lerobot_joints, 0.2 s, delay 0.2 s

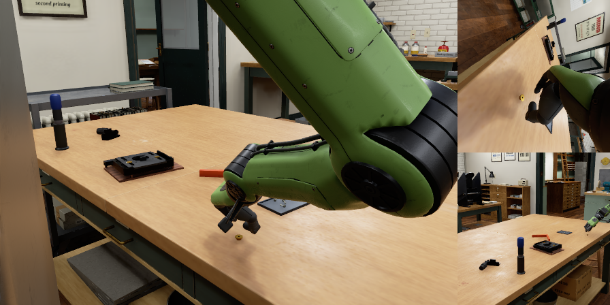R joints -28 38 104 -27 0, 376 -395 30, 27 -48 -84, 92 39 7, 13, tips 18 28 106, 18 67 108, 7 44 74, -10 40 66. Torso joints 768. Base. Camera -271 -149 389, 91 -30 -29, -32 -95 -1
{"j1.pos": -28.2, "j2.pos": 37.8, "j3.pos": 103.8, "j4.pos": -27.5, "j5.pos": -0.2, "grip.pos": 13, "thumb_x.pos": 17.5, "thumb_y.pos": 27.7, "thumb_z.pos": 106.4, "index_x.pos": 17.6, "index_y.pos": 66.8, "index_z.pos": 108.1, "middle_x.pos": 6.6, "middle_y.pos": 43.8, "middle_z.pos": 73.9, "ring_x.pos": -9.8, "ring_y.pos": 40.4, "ring_z.pos": 66.3, "t1.pos": 768.2, "forward.pos": 0.0, "left.pos": 0.0, "turn_left.pos": 0.0}

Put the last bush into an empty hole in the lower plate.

{"j1.pos": -25.8, "j2.pos": 36.7, "j3.pos": 104.9, "j4.pos": -37.0, "j5.pos": 13.8, "grip.pos": 13, "thumb_x.pos": 17.4, "thumb_y.pos": 27.7, "thumb_z.pos": 106.3, "index_x.pos": 17.7, "index_y.pos": 66.6, "index_z.pos": 108.0, "middle_x.pos": 6.6, "middle_y.pos": 43.8, "middle_z.pos": 74.0, "ring_x.pos": -9.7, "ring_y.pos": 40.4, "ring_z.pos": 66.3, "t1.pos": 768.2, "forward.pos": -0.2, "left.pos": 0.0, "turn_left.pos": 0.0}
